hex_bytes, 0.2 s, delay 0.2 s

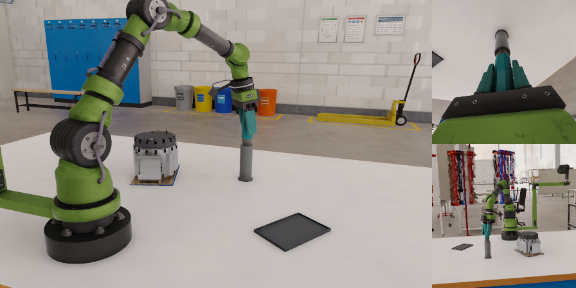R 104 218 992, 20 98 6, -27 0 96, 36. Camera 383, 0 26 97, 100 -1 0

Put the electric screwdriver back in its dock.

8007F78158008008006D7
